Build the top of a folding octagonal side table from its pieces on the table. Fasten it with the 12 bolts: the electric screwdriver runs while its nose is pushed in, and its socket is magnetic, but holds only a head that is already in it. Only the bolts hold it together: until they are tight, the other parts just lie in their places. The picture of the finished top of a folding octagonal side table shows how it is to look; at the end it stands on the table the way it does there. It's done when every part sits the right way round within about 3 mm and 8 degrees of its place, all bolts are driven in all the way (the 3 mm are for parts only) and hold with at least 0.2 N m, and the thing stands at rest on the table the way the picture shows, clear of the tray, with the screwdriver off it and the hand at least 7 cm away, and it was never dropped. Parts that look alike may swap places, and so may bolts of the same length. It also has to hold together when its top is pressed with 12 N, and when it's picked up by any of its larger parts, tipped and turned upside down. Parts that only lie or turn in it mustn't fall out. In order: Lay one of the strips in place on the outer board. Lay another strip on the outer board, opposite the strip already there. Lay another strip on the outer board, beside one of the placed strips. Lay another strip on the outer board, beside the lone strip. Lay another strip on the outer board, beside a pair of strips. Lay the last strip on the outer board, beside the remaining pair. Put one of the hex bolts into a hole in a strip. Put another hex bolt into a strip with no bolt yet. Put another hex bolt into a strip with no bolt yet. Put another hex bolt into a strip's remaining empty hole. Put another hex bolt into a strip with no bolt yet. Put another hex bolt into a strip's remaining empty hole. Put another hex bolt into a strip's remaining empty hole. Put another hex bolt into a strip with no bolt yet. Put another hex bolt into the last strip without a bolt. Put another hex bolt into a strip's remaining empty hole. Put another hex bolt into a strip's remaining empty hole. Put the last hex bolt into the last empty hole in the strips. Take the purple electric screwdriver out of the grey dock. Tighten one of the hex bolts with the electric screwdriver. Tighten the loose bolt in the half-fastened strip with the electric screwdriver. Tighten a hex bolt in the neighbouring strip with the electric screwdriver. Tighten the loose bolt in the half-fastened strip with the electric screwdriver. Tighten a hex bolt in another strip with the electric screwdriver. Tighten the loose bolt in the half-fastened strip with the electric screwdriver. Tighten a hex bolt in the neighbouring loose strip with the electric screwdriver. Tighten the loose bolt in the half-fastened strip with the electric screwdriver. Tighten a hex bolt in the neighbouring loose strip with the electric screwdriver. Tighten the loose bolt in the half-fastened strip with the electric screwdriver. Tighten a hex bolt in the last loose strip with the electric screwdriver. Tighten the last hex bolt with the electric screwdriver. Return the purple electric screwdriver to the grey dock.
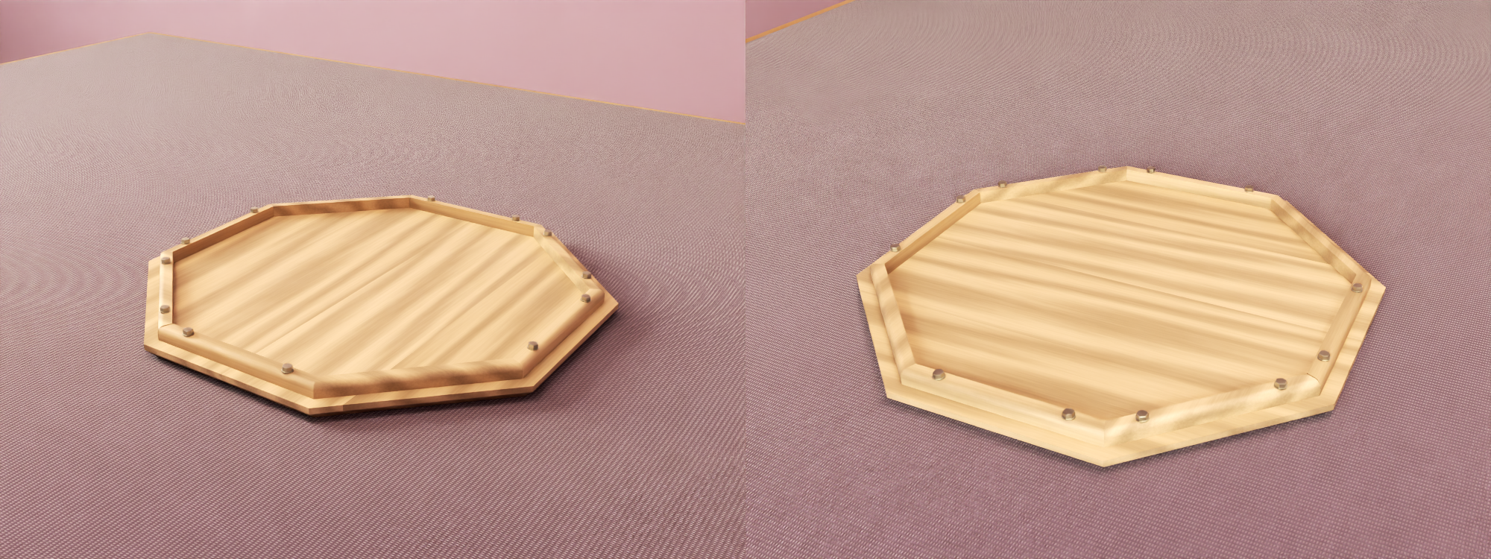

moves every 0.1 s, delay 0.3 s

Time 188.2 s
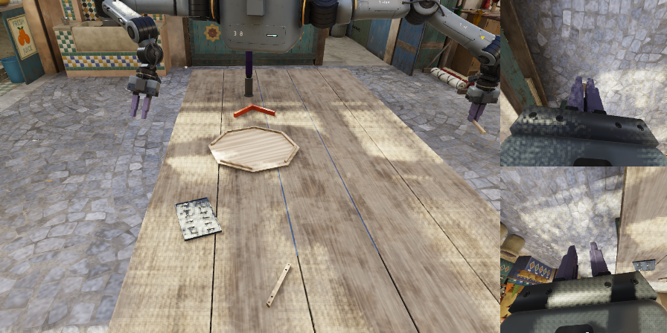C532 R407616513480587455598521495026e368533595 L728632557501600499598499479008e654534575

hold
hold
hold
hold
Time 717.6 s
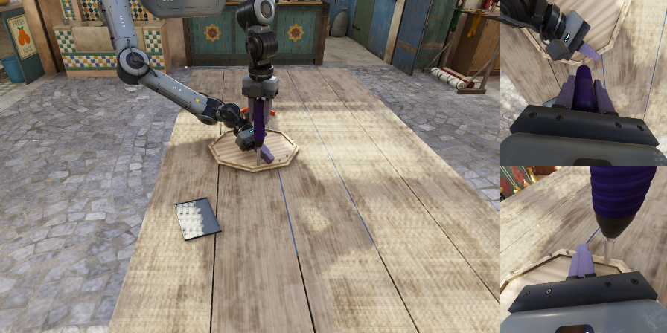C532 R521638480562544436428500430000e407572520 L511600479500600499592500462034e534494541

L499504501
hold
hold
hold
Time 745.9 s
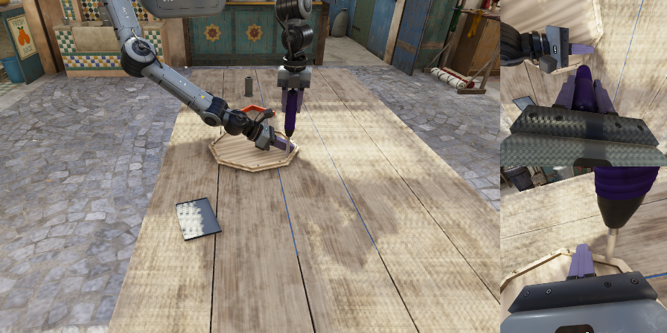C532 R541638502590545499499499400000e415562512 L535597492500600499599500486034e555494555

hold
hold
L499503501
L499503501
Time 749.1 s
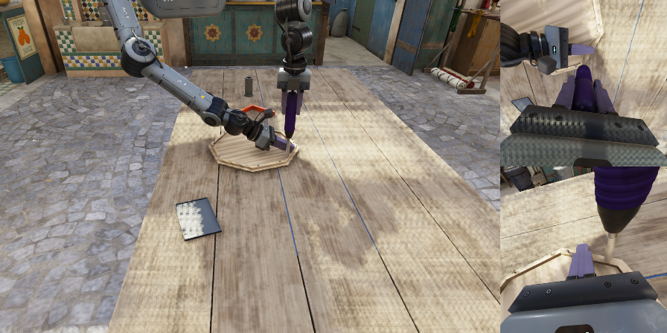C532 R541638502590545499499499400000e415562512 L535599492500600500599500487034e554495554

hold
hold
L499503501
hold
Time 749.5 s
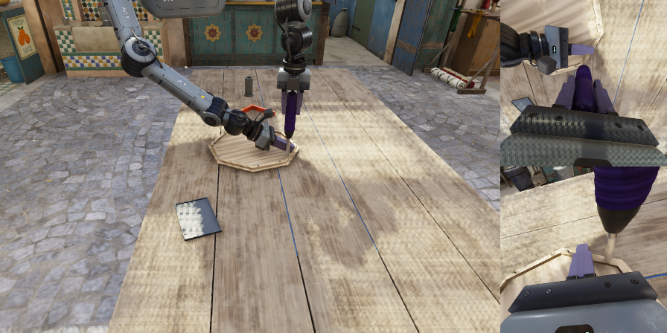C532 R541638502590545499499499400000e415562512 L535599492500600500599500487034e554495554

hold
hold
hold
hold
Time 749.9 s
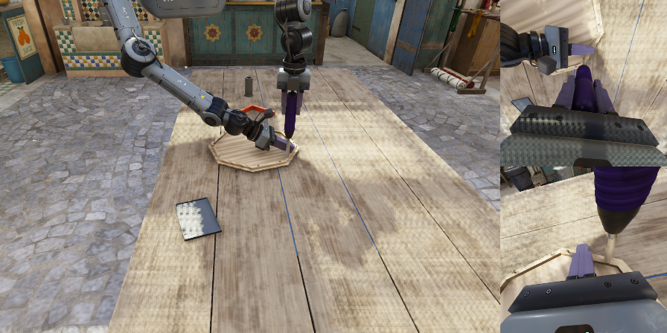C532 R541638502590545499499499400000e415562512 L535599492500600499599500487034e554495554

L499503501
hold
L500503501
hold
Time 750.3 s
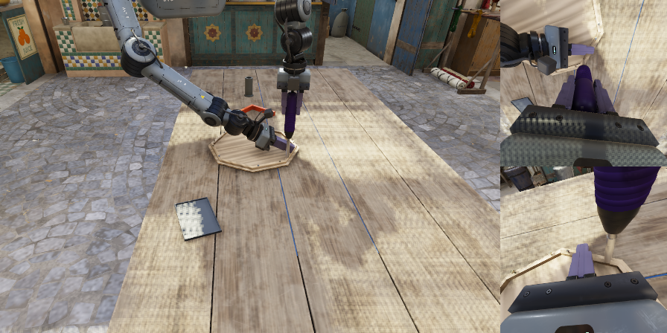C532 R541638502590545499499499400000e415562512 L535599492500600499599500487034e554495554

hold
L499503501
hold
hold
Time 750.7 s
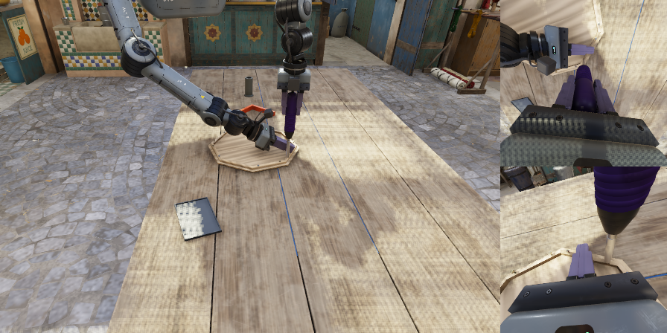C532 R541638502590545499499499400000e415562512 L536599492500600499599500487034e554495554

hold
L500503501
hold
L499503501
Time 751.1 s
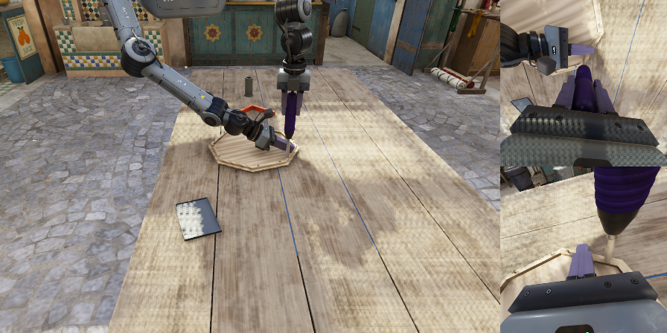C532 R541638502590545499499499400000e415562512 L535599492500600499599500487034e554495554

hold
L499503501
hold
hold
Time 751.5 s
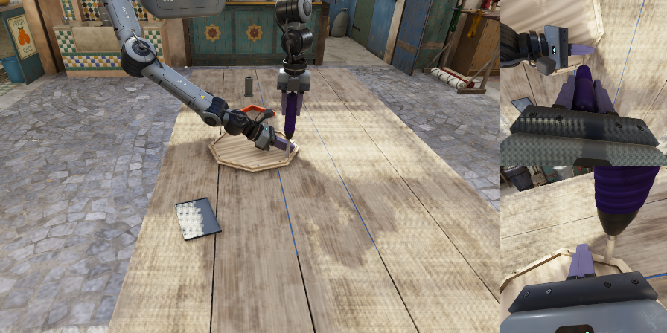C532 R541638502590545499499499400000e415562512 L535599492500600499599500487034e554495554

hold
L499503501
hold
L499504501
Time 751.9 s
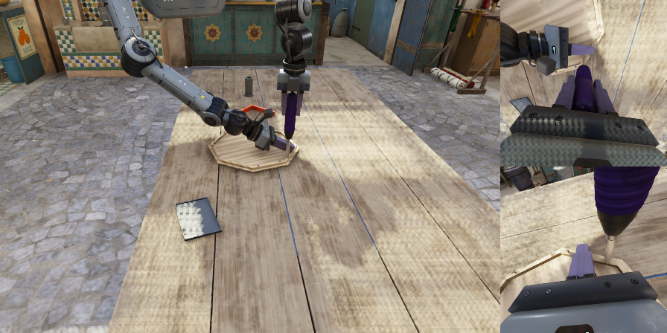C532 R541638502590545499499499400000e415562512 L535599492500600499599500487034e554495554

hold
hold
hold
hold
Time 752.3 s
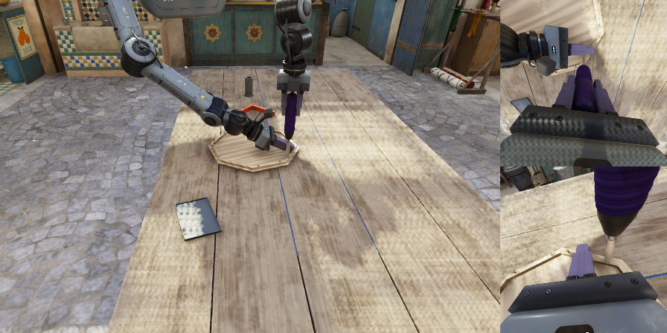C532 R541638502590545499499499400000e415562512 L535600492500600500599500487034e554495554

hold
hold
hold
hold
L499504501
hold
L499504501
L499505501
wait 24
L499502502
L499498502
L499495501
L500492501
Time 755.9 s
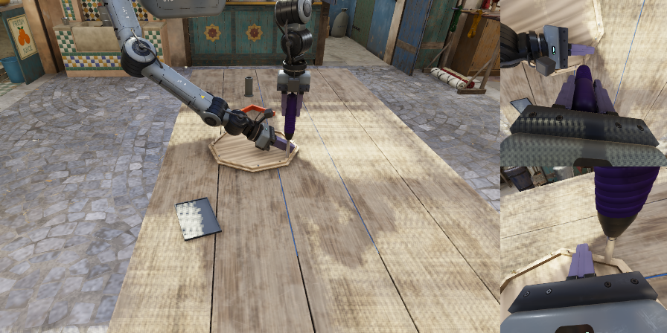C532 R541638502590545499499499400000e415562512 L535600492500600500599500487034e554495554

L500488500e499490501
L501486500
L501488500
L506483499500499500500
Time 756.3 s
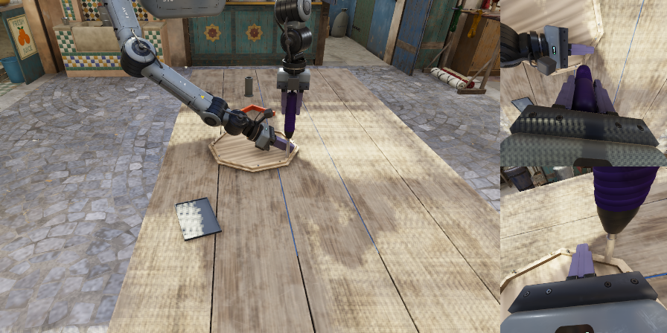C532 R541638502590545499499499400000e415562512 L535598493500600499599499487034e555494555

L512476498500498500500
L521468498500496500500
L529464500500495500500
L530470505500493499500e509483515
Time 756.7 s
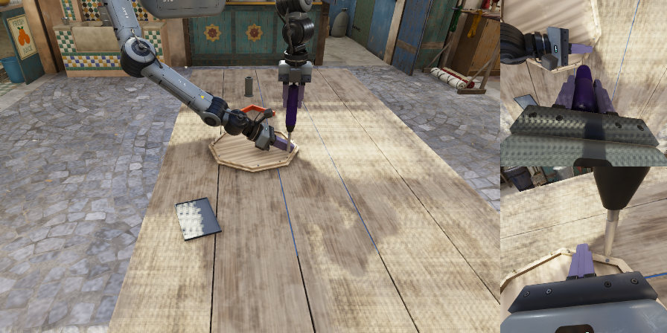C532 R541638502590545499499500400000e415562512 L537592492500600499599500487034e555490556

L525482513500491499500
L513498523500490500500
L499513530500491500500
L489525530500492500500e515510516
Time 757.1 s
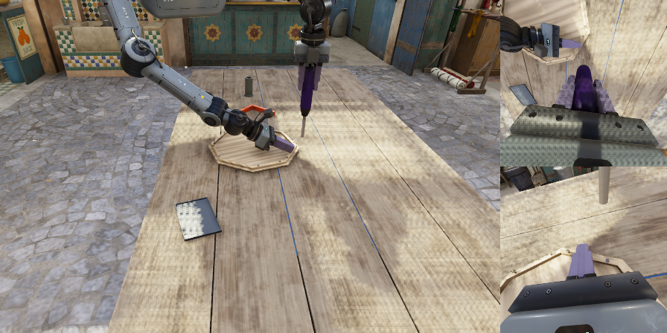C532 R541638502589545499499499400000e415562512 L548578493501600499600499495034e558483561

L484533525500494501500
L486529517500497501500
L490519511500498500500
L495510505
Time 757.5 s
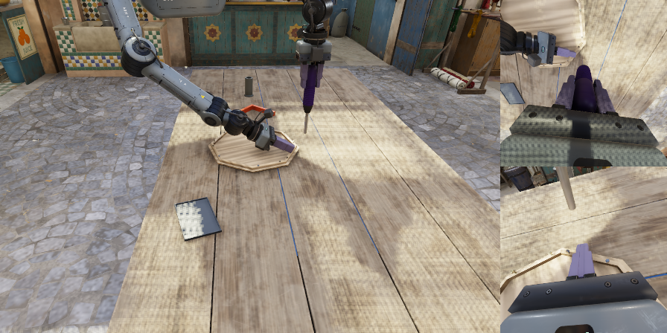C532 R541638502590545499499500400000e416562512 L549583505501600499600499509034e566485570

L498505502
L499501501
hold
hold
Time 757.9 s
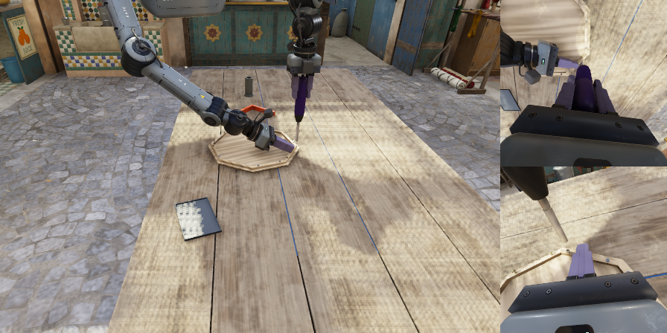C532 R541638502590545499499500400000e416562512 L545592510501600499599499513034e568490571

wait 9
L498501500
L497503501
L497504501
L498505501
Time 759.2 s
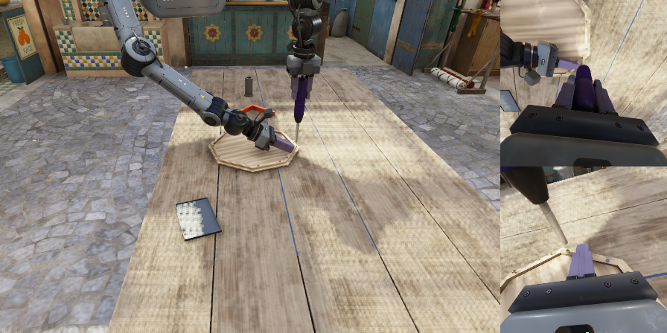C532 R541638502590545499499500400000e416562512 L545593510501600499599499513034e568491571

L498505500
L498504500
L499503500
L499502501
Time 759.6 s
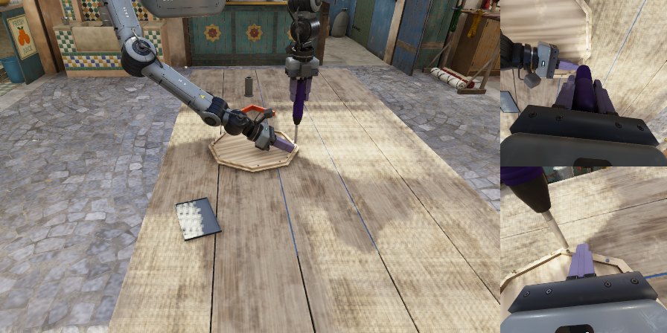C532 R541638502590545499499500400000e416562512 L544595510501600499599499513034e568492570

L500502501
L500501500
L500502500e498498498
L500503500
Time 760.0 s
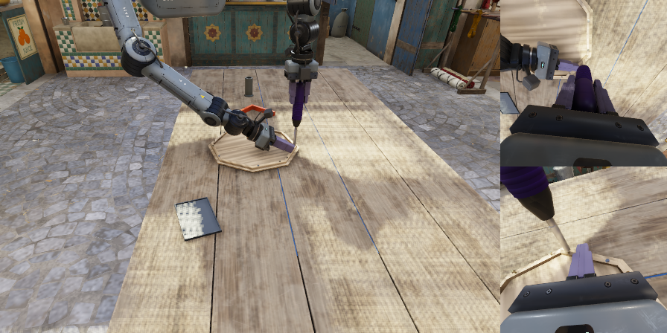C532 R541638502590545499499500400000e416562512 L543597510501600499599499513034e568493570

L500503501
hold
L500503501
hold
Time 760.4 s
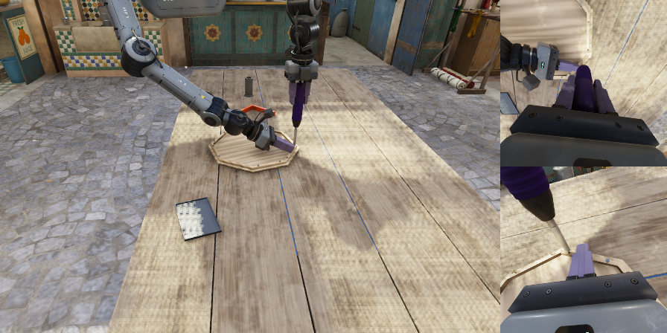C532 R541638502590544499499499400000e416562512 L543597510501600500599500513034e567492569

hold
L500503501
hold
L500503501
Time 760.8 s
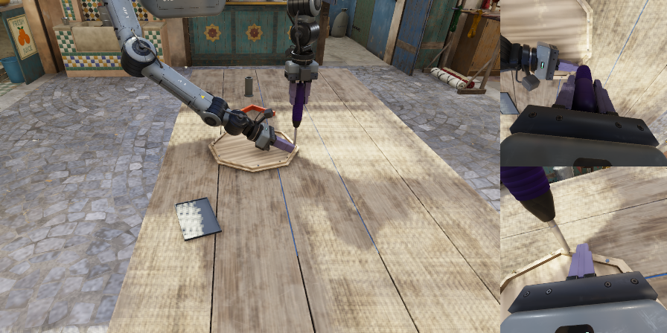C532 R541638502590545499499499400000e416562512 L543597510500600499599500513034e567492569

hold
hold
hold
hold
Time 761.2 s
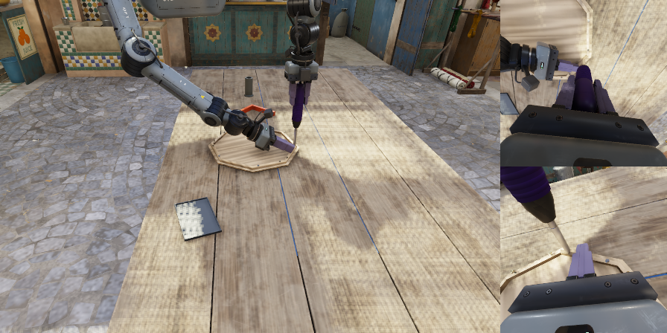C532 R541638502590545499499499400000e416562512 L543598510501600499599500513034e567493569

L499503501
hold
L499503501
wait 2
L499503500
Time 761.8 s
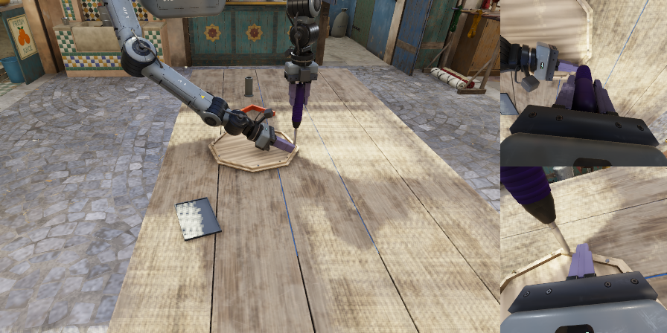C532 R541638502590545499499499400000e416562512 L543598510501600499599499513034e567493569

hold
L500503501
L500503501
hold
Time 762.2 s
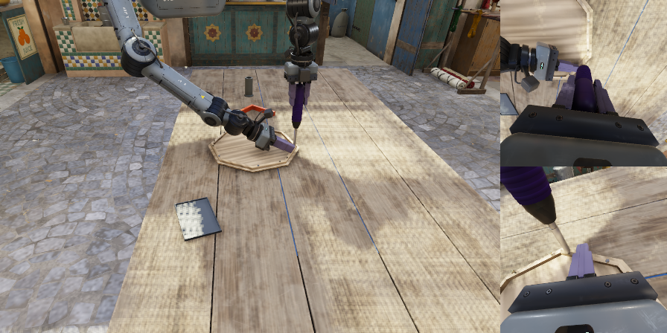C532 R541638502590545499499499400000e416562512 L543598510501600500599499513034e567493569

L499503501
L499504501
hold
L500503501
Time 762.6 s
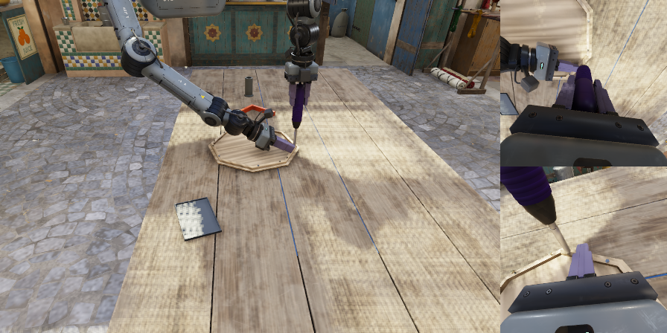C532 R541638502590545499499499400000e416562512 L543598510501600500599499513034e567493569

hold
hold
hold
L500503501
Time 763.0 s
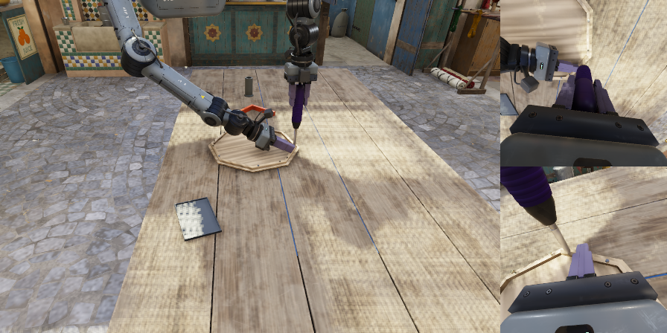C532 R541638502590545499499499400000e416562512 L543599510501600500599499513034e567493569

hold
L500503501
hold
L500503501
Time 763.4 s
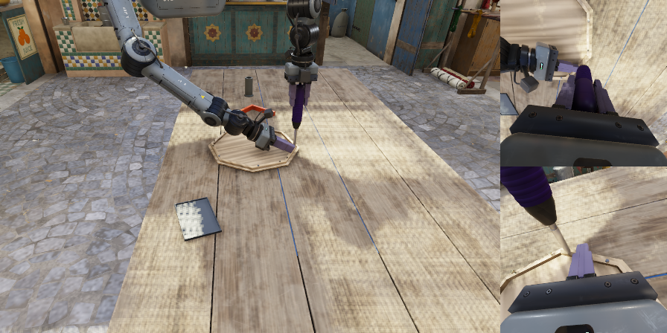C532 R541638502590545499499499400000e416562512 L543599510501600500599499513034e567493569

hold
hold
L500503501
L500504501
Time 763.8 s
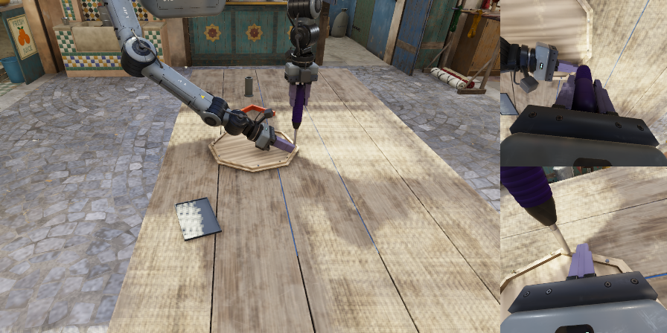C532 R541638502590545499499499400000e416562512 L543599510500600499599500513034e567493569

hold
hold
hold
L500503501
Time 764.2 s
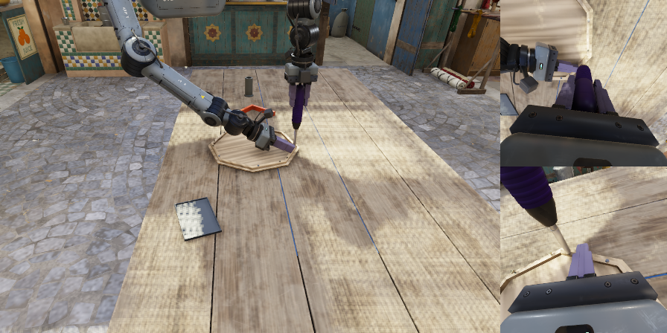C532 R541638502590545499499499400000e416562512 L543599510500600499599500513034e567494569

hold
hold
L500504501
hold
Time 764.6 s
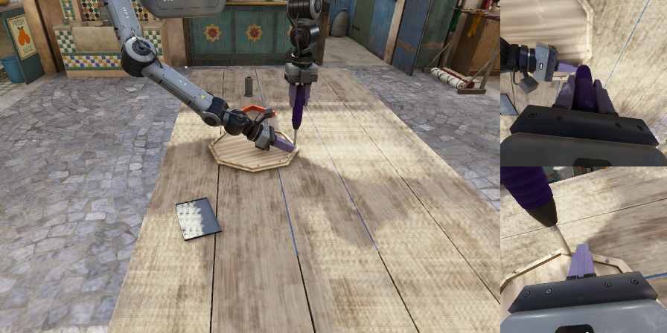C532 R541638502590545499499499400000e416562512 L543599510500600499599500513034e567494569

L499503501
hold
hold
hold
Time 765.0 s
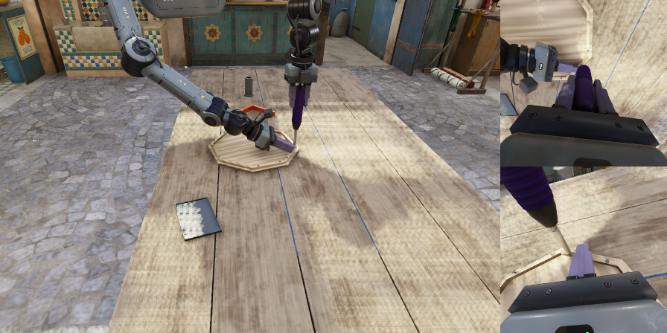C532 R541638502590545499499499400000e416562512 L543599510501600499599500513034e567494569

hold
L500504501
hold
hold
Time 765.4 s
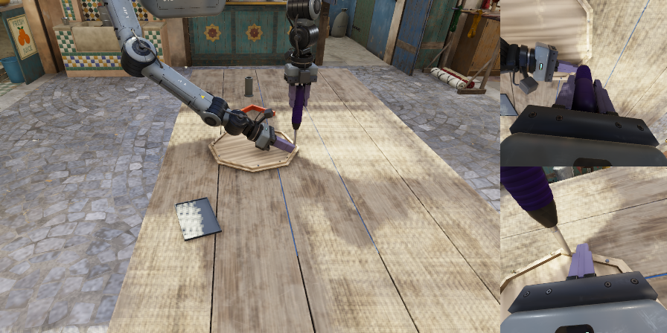C532 R541638502590545499499499400000e416562512 L543599510501600499599499513034e567494569

hold
hold
hold
L500504501
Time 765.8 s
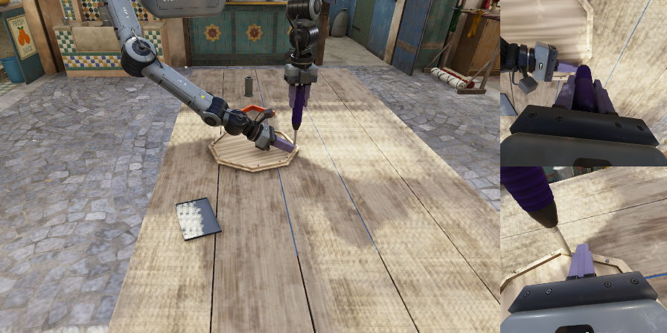C532 R541638502590545499499499400000e416562512 L543600510501600499599499514033e567494569

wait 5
L499504501
hold
hold
L500504501
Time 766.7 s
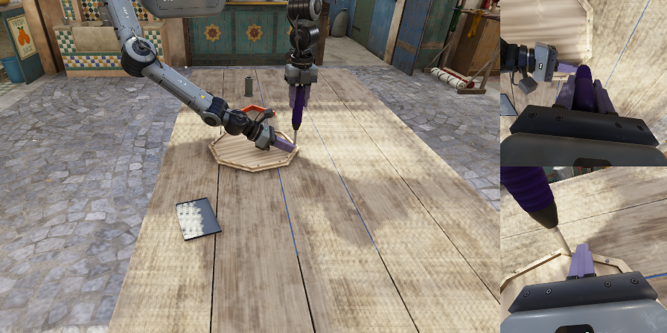C532 R541638502590545499499499400000e416562512 L543600510501600499599499513033e567494569

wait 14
L499503501
L499501502
L499497502
L500494501
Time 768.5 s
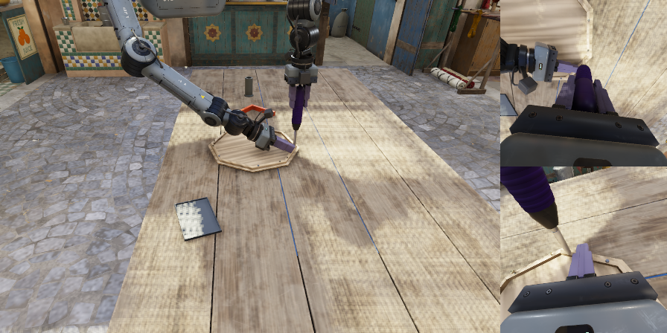C532 R541638502590545499499499400000e416562512 L543600510501600500599499513033e567494568

L500492500
L499487500
L501487499
L505489500
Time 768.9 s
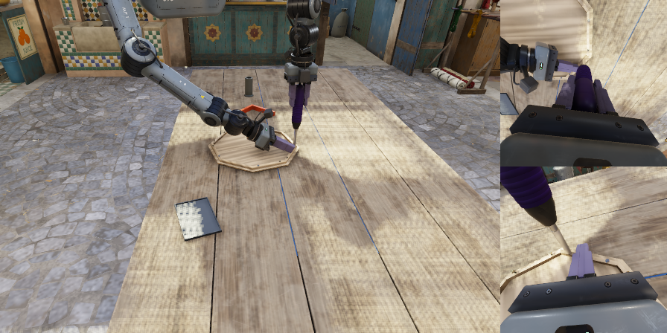C532 R541638502590544499499499400000e416562512 L543599510501600499599499513033e567494569

R498503501 L512491500
R498500501 L521492501500501500500e504493508
R499493504 L524493504500504500500
R501485510500501501500 L520494506500509500500
